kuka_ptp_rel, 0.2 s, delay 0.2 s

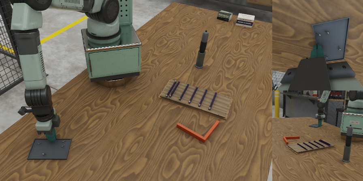R joints 48 60 13 105 -36 19 -83, 362 -309 15, 0 0 -100, 97 -24 0, 3. Camera 1068 -148 809, -74 19 -65, 24 97 1

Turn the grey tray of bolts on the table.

PTP_REL {A1 -1.58, A2 -0.23, A3 -1.21, A4 0.30, A5 2.80, A6 -0.70, A7 4.74}
GRIP(0.2)
